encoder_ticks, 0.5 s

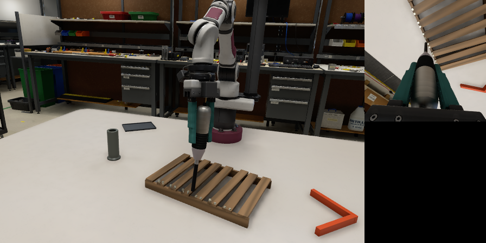R joints 1 39 72 -14 68 -67, 533 11 192, 19 7 -98, -70 70 -9, 35. Camera 1126 136 428, -91 -27 -31, -29 96 3
2055,2496,2863,1892,2820,1288,35

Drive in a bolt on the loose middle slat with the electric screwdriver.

2098,2561,2749,1897,2942,1208,26
